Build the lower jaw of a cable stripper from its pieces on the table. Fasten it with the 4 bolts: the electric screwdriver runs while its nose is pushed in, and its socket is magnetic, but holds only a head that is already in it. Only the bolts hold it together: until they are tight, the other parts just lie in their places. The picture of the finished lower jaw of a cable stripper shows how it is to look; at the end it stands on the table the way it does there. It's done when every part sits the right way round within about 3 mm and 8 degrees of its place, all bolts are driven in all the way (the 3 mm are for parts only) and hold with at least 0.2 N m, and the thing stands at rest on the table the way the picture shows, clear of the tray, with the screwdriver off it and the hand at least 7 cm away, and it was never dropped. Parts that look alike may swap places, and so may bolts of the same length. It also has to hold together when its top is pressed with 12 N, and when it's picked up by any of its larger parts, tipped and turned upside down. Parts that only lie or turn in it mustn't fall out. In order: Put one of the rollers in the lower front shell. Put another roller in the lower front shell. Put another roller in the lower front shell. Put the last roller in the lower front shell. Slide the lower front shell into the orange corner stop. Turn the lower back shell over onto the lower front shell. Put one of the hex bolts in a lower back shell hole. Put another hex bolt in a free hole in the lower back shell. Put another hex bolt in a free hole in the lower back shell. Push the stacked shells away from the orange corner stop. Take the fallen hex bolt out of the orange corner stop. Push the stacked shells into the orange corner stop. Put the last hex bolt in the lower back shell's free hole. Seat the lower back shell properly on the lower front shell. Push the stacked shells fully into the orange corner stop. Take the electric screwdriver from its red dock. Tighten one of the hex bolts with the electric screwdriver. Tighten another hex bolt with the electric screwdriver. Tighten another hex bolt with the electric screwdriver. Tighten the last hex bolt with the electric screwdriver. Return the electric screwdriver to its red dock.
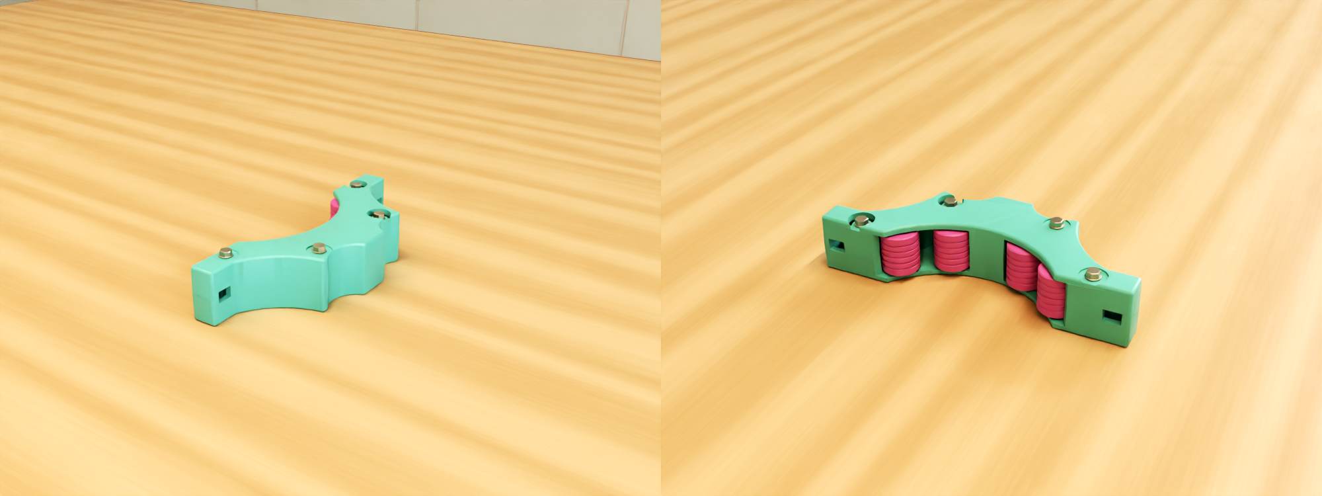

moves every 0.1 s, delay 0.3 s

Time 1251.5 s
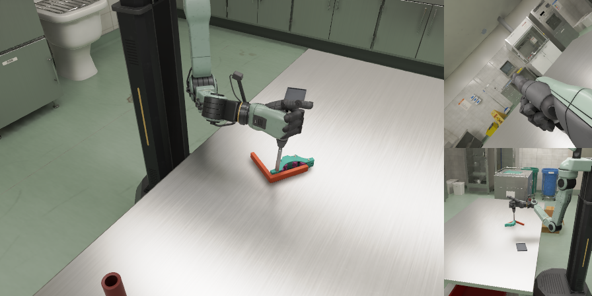C538 R557642469593511535535498407000t575616595i530541574m506538572r485538578e477672556

R518513508494500513500t503499500
R518512508494500512500t506497501
R516512507494500511500t506497501
R512508506496500508500
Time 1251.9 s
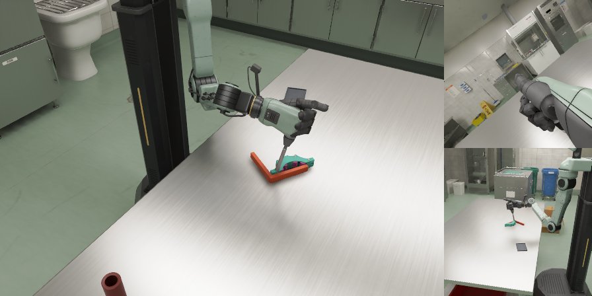C538 R565647473589531534536497407000t573617594i529541574m506538572r485538578e479672556

R508502504498500505500
R504497502
R502495501t498501500
R501496501499499500500
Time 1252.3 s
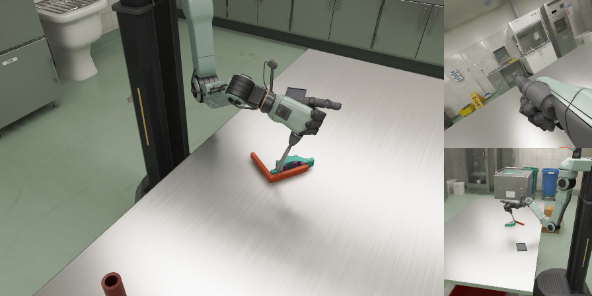C538 R571651475584543531536497407000t579615595i529541575m506538572r485538578e481672556

hold
hold
hold
hold
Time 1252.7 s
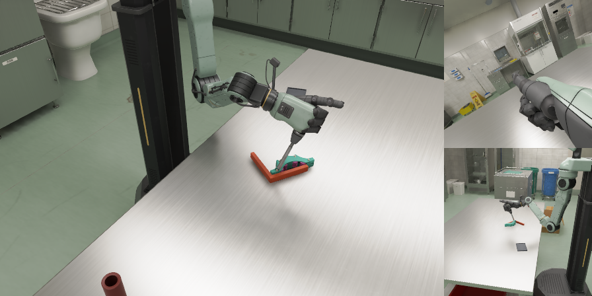C538 R572650475584543532537496407000t578615595i529541575m506538572r485538578e481671555

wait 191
R497497498500501501500
R493495494500502501500
R487491486500503500500
R479487476500505499500
R473484470500507498500
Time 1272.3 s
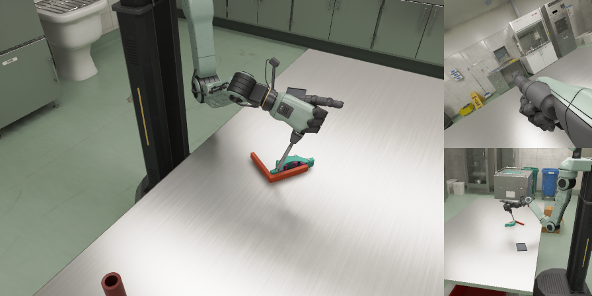C538 R570649474585543531536496407000t578615595i529541575m506538572r485538578e481671555

R469482468500508498500
R468481467501508498500
R468481466501508497500
R468482465500508497500
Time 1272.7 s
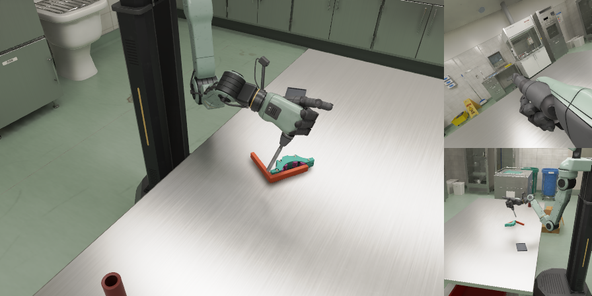C538 R559642461589539523526496404000t578615595i529541575m506538572r485538578e480670549

R467482464500509498500
R466482464500509498500
R466482466500509497500
R467481467500509497500
